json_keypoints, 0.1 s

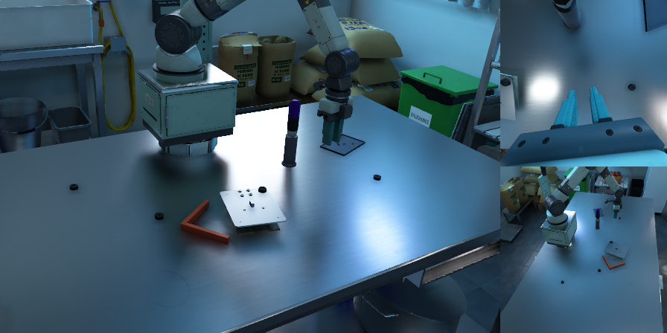R 415 262 148, 0 0 -100, -18 98 0, 26. Camera 1450 -645 749, -75 47 -46, 50 86 6
{"arm": {"points": [414.7, 262.0, 267.5, 418.7, 239.4, 147.5, 410.5, 284.4, 147.5]}}

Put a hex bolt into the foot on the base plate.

{"arm": {"points": [395.5, 311.3, 264.0, 396.9, 288.4, 144.1, 393.5, 334.0, 144.0]}}
